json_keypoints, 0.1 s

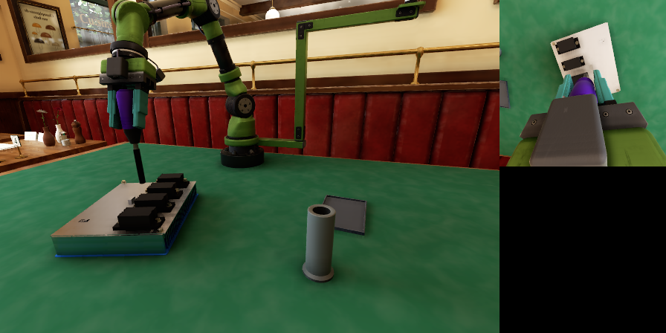R 472 -24 221, 34 10 -94, 28 -96 0, 41. Camera 831 410 283, -86 -40 -31, -40 91 -4
{"arm": {"points": [431.2, -36.3, 333.1, 463.2, 4.9, 220.8, 480.3, -53.4, 220.7]}}

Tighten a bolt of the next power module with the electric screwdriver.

{"arm": {"points": [420.1, -42.6, 326.9, 456.4, -20.0, 214.3, 462.4, -40.4, 214.2]}}
